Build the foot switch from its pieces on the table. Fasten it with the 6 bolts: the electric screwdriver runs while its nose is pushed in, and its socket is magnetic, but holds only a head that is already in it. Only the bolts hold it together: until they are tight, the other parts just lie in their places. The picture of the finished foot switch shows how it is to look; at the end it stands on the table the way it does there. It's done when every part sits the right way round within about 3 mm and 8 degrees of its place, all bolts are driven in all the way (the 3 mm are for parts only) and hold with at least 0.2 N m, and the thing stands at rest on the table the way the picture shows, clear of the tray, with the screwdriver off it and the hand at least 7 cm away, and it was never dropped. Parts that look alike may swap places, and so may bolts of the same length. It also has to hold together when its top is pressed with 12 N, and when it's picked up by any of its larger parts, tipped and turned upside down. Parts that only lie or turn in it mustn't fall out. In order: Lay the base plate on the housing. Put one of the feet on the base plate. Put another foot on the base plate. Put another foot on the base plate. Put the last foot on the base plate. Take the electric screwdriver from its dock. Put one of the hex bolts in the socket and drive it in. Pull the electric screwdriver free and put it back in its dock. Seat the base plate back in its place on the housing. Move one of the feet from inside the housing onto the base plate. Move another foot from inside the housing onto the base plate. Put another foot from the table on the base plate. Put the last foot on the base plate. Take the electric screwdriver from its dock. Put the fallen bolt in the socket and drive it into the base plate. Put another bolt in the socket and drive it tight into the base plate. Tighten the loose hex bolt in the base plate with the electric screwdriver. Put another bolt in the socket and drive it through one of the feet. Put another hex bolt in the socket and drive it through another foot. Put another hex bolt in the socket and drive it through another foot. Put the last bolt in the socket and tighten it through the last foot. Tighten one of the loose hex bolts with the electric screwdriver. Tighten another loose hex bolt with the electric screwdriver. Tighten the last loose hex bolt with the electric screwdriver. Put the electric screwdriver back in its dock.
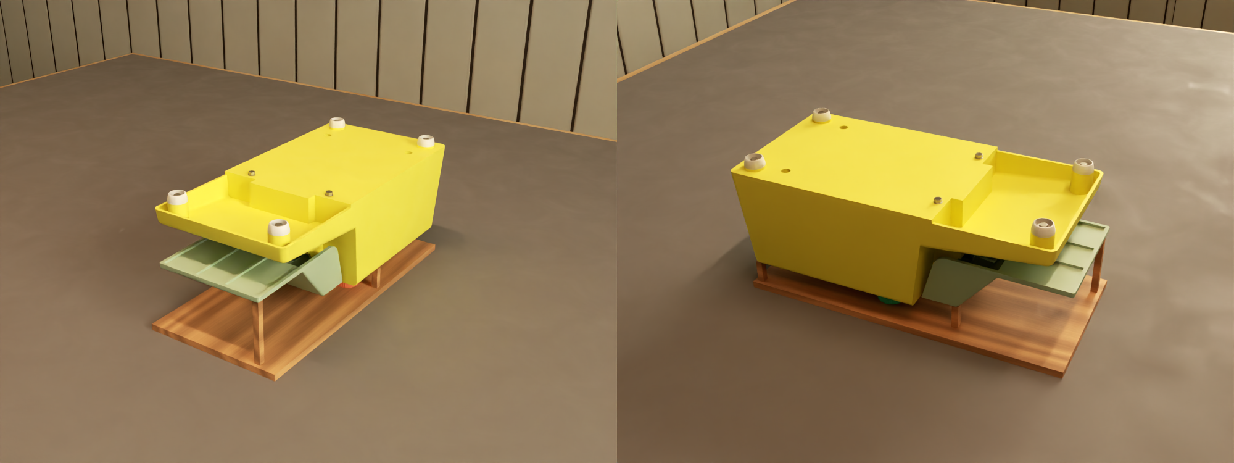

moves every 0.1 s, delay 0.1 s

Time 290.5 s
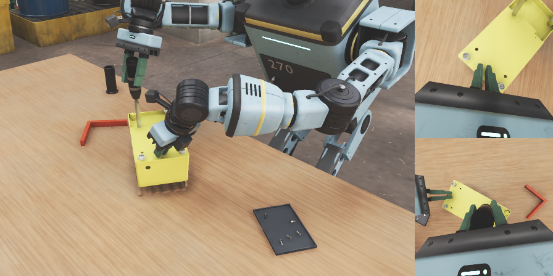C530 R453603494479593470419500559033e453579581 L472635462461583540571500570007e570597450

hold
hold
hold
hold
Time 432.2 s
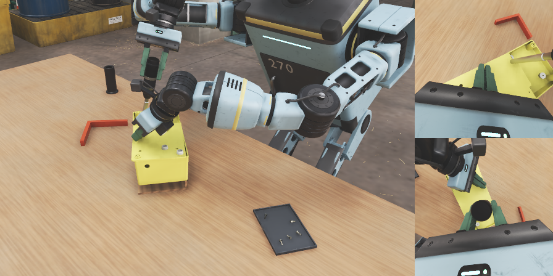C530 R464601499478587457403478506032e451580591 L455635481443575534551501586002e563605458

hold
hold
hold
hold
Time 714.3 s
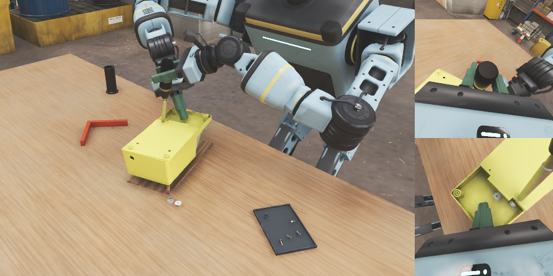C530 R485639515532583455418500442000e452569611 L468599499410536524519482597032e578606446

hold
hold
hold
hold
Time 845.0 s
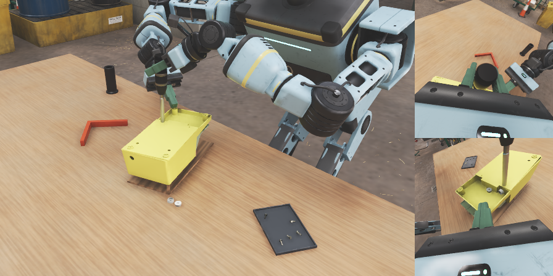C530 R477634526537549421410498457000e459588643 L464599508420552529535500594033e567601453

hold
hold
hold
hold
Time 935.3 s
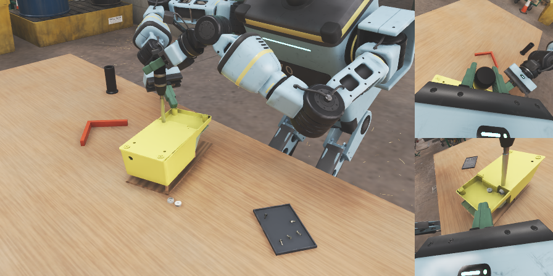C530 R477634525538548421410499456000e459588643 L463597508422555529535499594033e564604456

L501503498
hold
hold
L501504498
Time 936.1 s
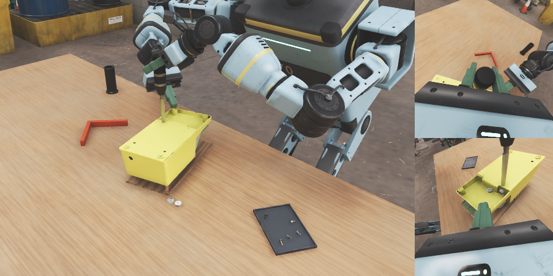C530 R477634525538548421410499456000e459588643 L463597508422555529535499594033e564604456

hold
L501503498
L501502498
hold
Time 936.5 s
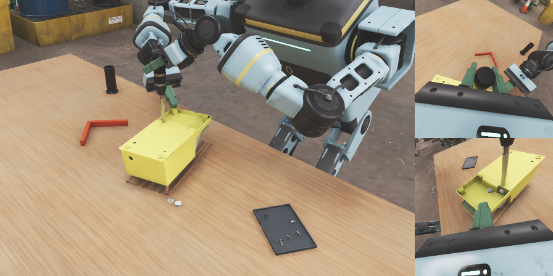C530 R477634525538548421410499456000e459588643 L463597508422555529535499594033e564604456

hold
hold
hold
hold
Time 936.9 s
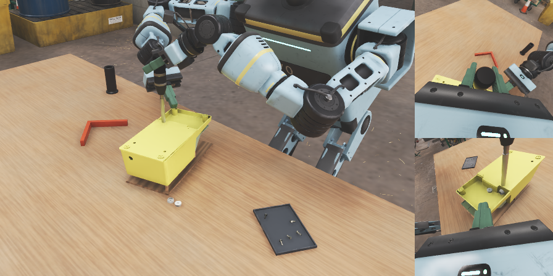C530 R477634525538548421410499456000e459588643 L463597508422555529535499594033e564604456

hold
hold
hold
hold
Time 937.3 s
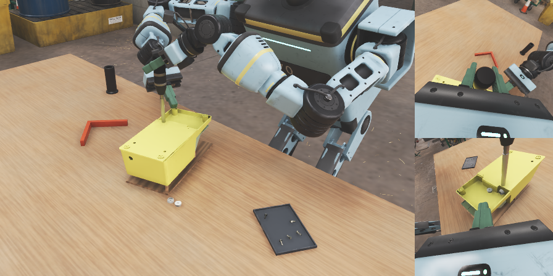C530 R477634525538548421410499456000e459588643 L463597508422555529535499594033e564604456

L501502498
L501501498
hold
hold
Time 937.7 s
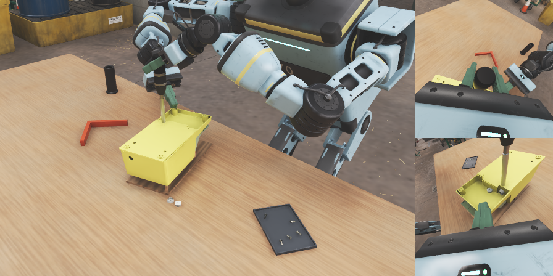C530 R477634525538548421410499456000e459588643 L463597508422555529535499594033e564603456

hold
hold
hold
hold
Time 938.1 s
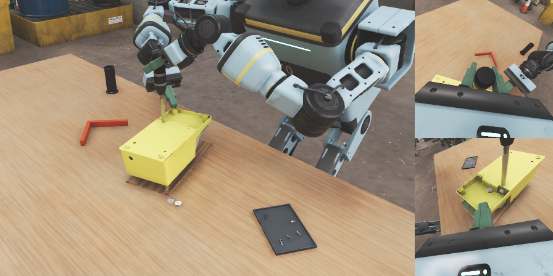C530 R477634525538548421410499456000e459588643 L463597508422555529535499594033e564604456

hold
hold
hold
hold
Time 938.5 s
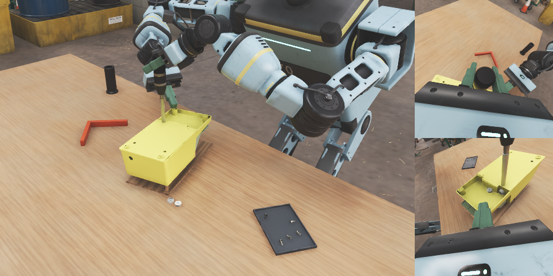C530 R477634525538548421410499456000e459588643 L463597508422556529535499594033e564603456

L501499499
hold
hold
L501498498
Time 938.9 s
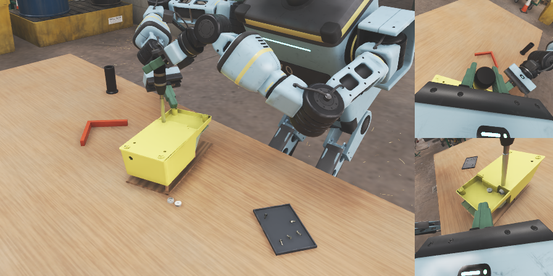C530 R477634525538548421410499456000e459588643 L463597508422555529535499594033e563603457

hold
hold
hold
hold
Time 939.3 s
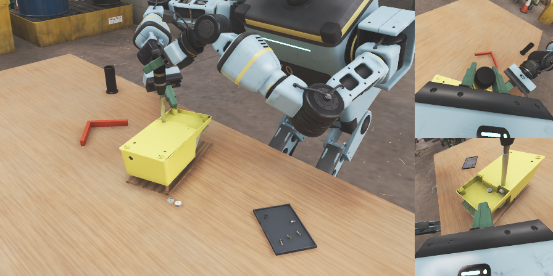C530 R477634525538548421410499456000e459588643 L462597508422556529535499594033e563603457

hold
hold
hold
hold
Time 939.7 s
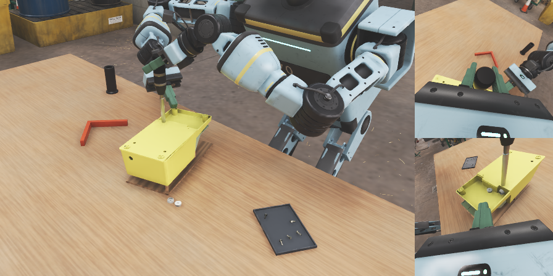C530 R477634525538548421410499456000e459588643 L462597508422556529535499594033e563603457

hold
hold
hold
hold
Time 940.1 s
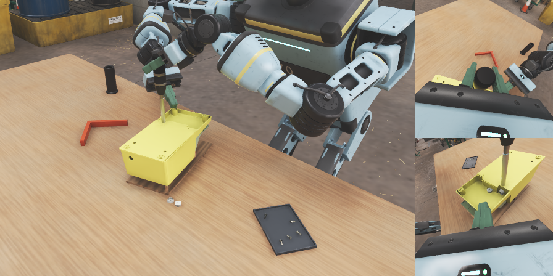C530 R477634525538548421410499456000e459588643 L463597508422556529535499594033e563603457

hold
hold
hold
hold
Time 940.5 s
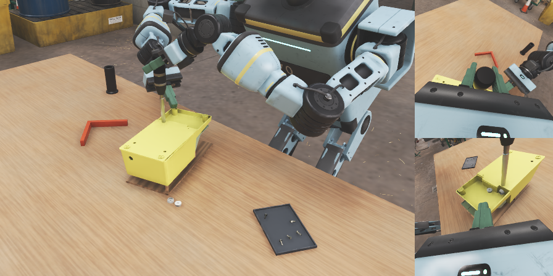C530 R477634525538548421410499456000e459588643 L462597508422556529535499594032e563603456

hold
hold
hold
hold
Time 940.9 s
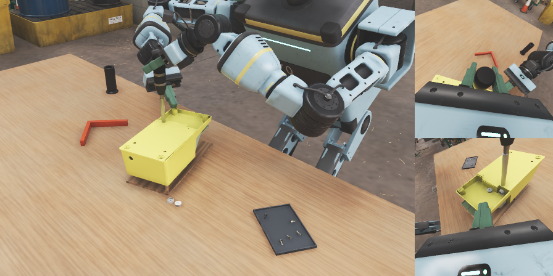C530 R477634525538548421410499456000e459588643 L463597507422556529535499594032e563603456

hold
hold
hold
hold
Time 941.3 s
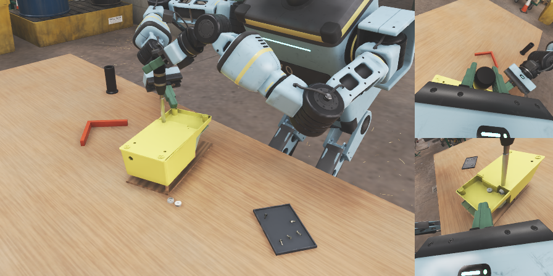C530 R477634525538548421410499456000e459588643 L462597508422556529535499594032e563603457

hold
hold
hold
hold
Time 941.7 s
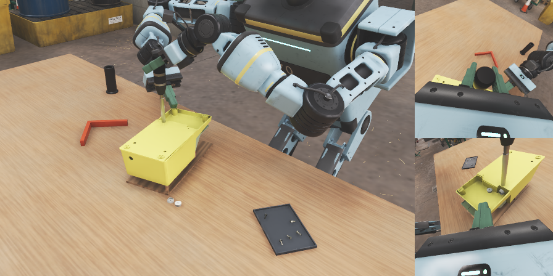C530 R477634525538548421410499456000e459588643 L463597508422556529535499594032e563603456

hold
hold
hold
hold
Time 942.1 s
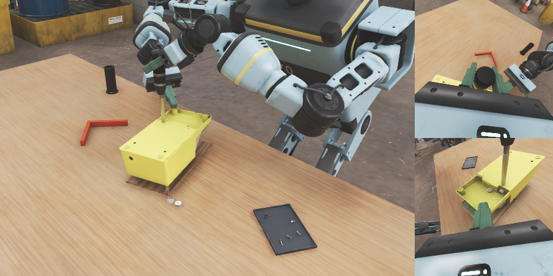C530 R477634525538548421410499456000e459588643 L463597508422556529535499594032e563603456

hold
hold
hold
hold
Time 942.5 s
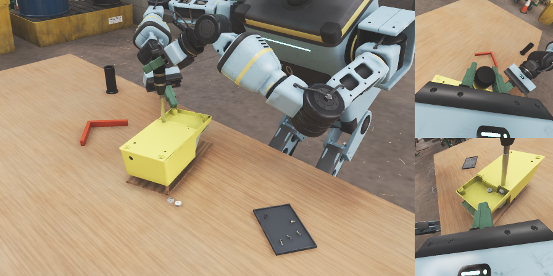C530 R477634525538548421410499456000e459588643 L463597507422555529535499594032e564603456

L501499499
hold
hold
hold
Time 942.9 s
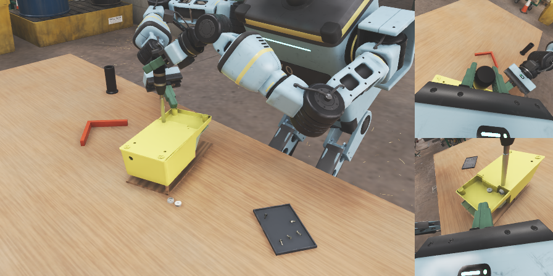C530 R477634525538548421410499456000e459588643 L463596507422555529534499594032e564603456

hold
hold
hold
hold
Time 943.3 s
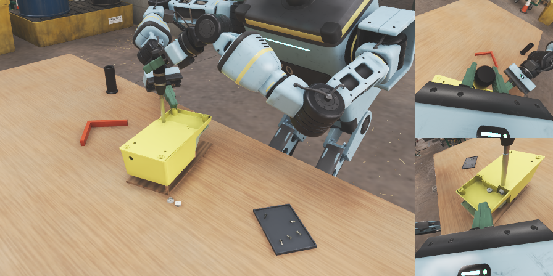C530 R477634525538548421410499456000e459588643 L463596507422556529535499594032e564603456

hold
hold
hold
hold
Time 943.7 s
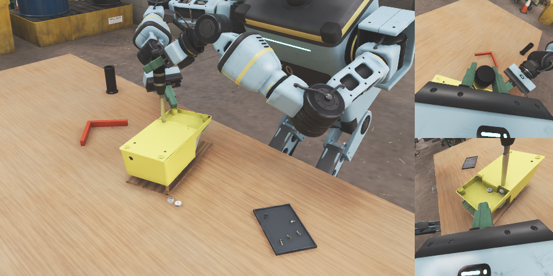C530 R477634525538548421410499456000e459588643 L463596507422555529535499594032e564603456

hold
L500500499
hold
hold
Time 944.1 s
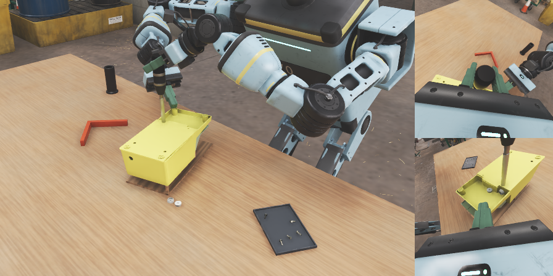C530 R477634525537548421410499456000e459588643 L463596507422556529535499594032e564603456

hold
hold
L499501499501500501518
hold
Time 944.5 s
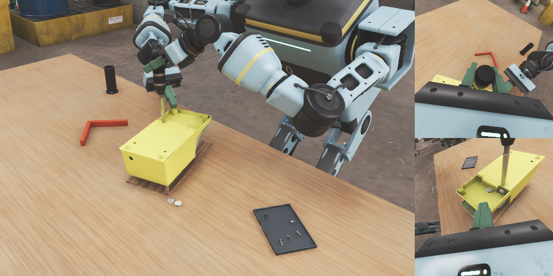C530 R477634525537548421410498456000e459588643 L463596507422556529535499594032e564603456

hold
hold
hold
L499503500
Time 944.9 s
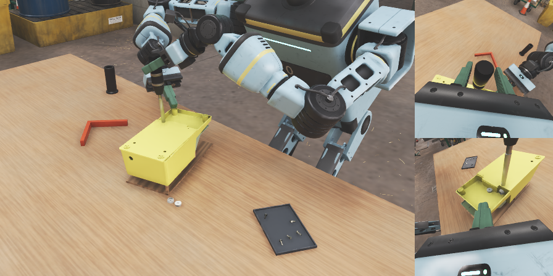C530 R477634525537548421410498457000e459588643 L463596507421554530534499594050e564604456

L500505499
L500507499500500501500
L500509499
L500508498500500501500
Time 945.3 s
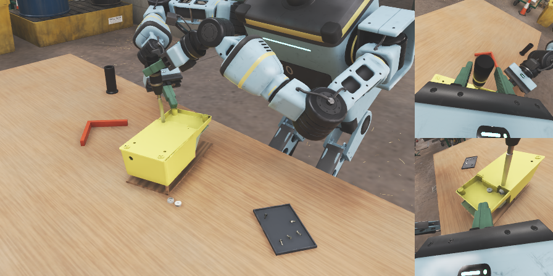C530 R477634525537548421410498457000e459588643 L464598507421553530535499594050e565605456

L500506498
hold
hold
L498501500501500500460
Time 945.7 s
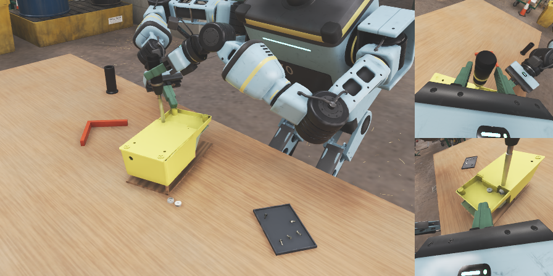C530 R477634525537548421410498457000e459588643 L464600507420553530534499594050e566607455

L498501499501500500460
L498501499500500500460
L498501499500500500490
L498501500500500500490
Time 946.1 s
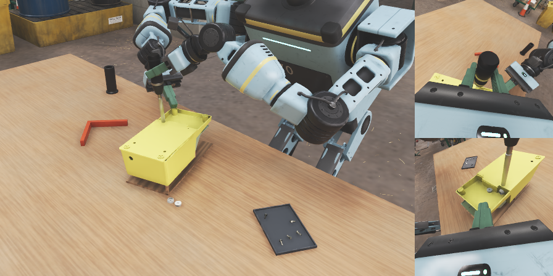C530 R477634525537548421410498457000e459588643 L464600507420553530534499594032e566608455

L498501500500500500490
hold
hold
hold
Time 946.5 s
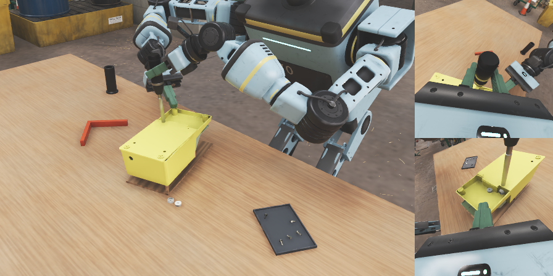C530 R477634525537548421410498457000e459588643 L464600507421554530534499594032e566607455

hold
hold
hold
hold
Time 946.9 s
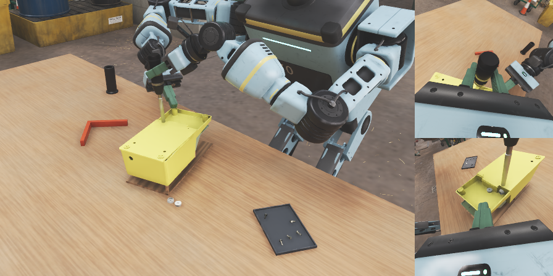C530 R477634525537548421410498457000e459588643 L464600507421554529534499594032e566607455

hold
hold
hold
hold
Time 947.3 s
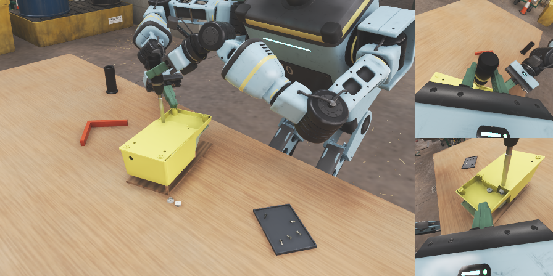C530 R477634525537549421410498457000e459588643 L464600507421554529534499594032e566607455

hold
hold
hold
hold
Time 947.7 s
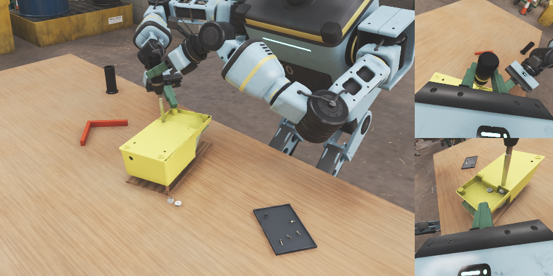C530 R477634525537549421410498457000e459588643 L464600507421554530535499594032e566607455

hold
hold
hold
hold
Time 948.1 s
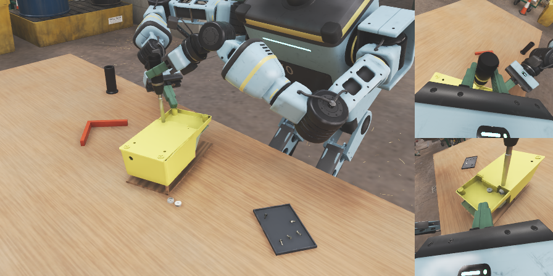C530 R477634525537549421410498457000e459588643 L464600507421554529534499594032e566607455

hold
hold
hold
hold
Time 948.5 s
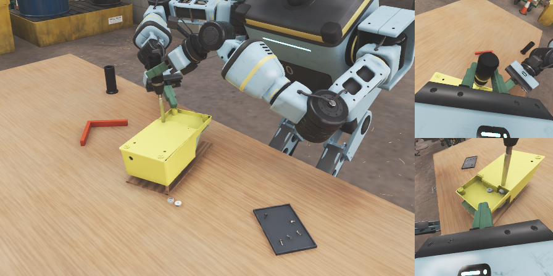C530 R477634525537549421410498457000e459588643 L465600507421554529534499594032e566607455

L497501500
hold
hold
hold
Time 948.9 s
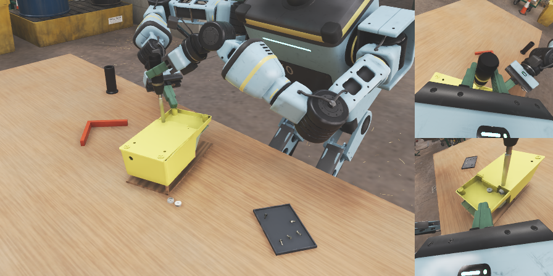C530 R477634525537549421410498457000e459588643 L465600507421554529535499594032e566607455

hold
hold
hold
hold
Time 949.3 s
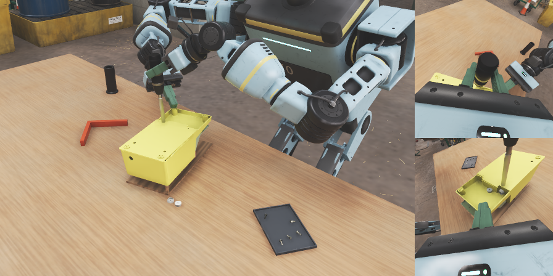C530 R477634525537548421410498457000e459588643 L464600507421554529534499594032e566607455

hold
hold
L497501499
L497501498502500501500
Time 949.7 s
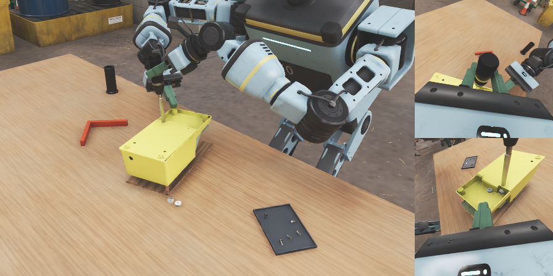C530 R477634525537548421410498457000e459588643 L464600507421553529534499594032e566607455

L497501497
L497502497502500501500
R501516501 L497502497503500500500
L497502497
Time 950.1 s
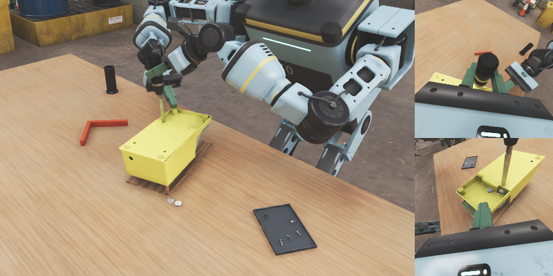C530 R477634525537548421410498457000e459588643 L464600506421553531535497594032e566607455

L497502498502500501500
hold
hold
hold
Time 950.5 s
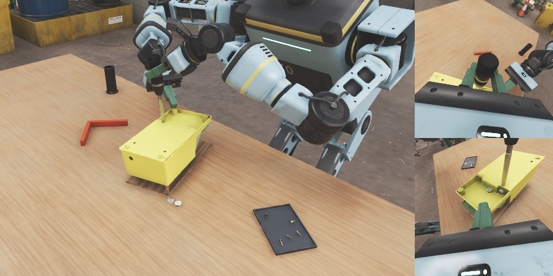C530 R477634525537548421410498457000e459588643 L464600506421553532535496594032e567608455

L497502499
hold
hold
hold
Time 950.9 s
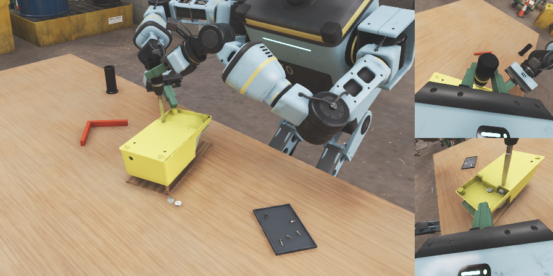C530 R477634525537548421410498457000e459588643 L464600506421553532535495594032e567608455

hold
hold
hold
hold
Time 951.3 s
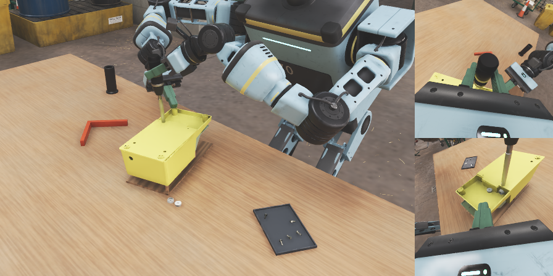C530 R477634525537548421410498457000e459588643 L464600506421552532535495594032e567608455

hold
hold
hold
hold
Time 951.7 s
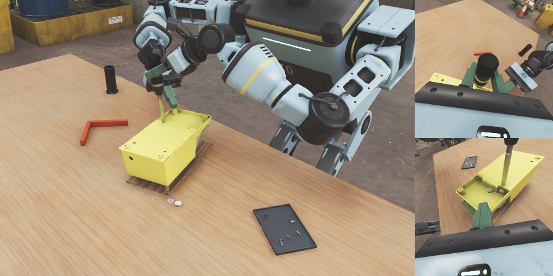C530 R477634525537548421410498457000e459588643 L464600506421552532535495594032e567608455

hold
hold
hold
hold
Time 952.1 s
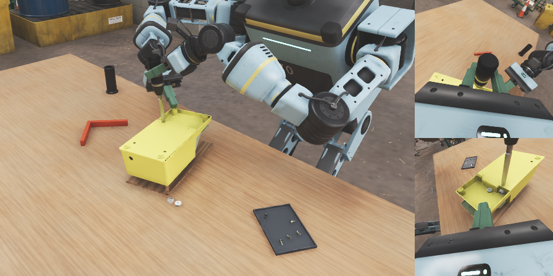C530 R477634525537548421410498457000e459588643 L464600506421552532534496594032e567608455

hold
hold
hold
hold
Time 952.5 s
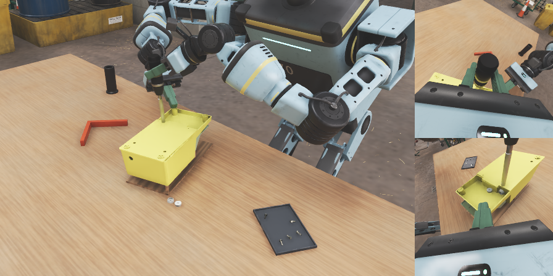C530 R477634525537548421410498457000e459588643 L464600506421552532535495594032e567608455

hold
hold
hold
hold
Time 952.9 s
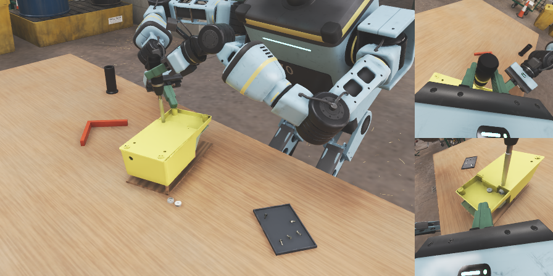C530 R477634525537548421410498457000e459588643 L464600506421552532535495594032e567608455

hold
hold
hold
L497502498501500500500
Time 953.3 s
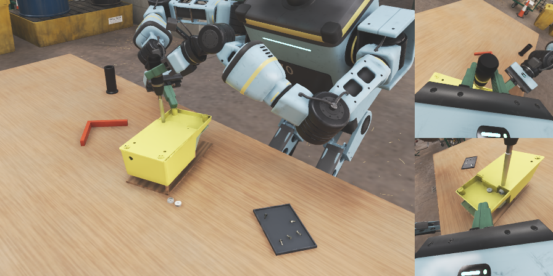C530 R477634525537548421410498457000e459588643 L464600505421553532535495594032e567608455

R500515501 L497502497502500500500
L497502497503500500500
L497502496
L497502497502499500500
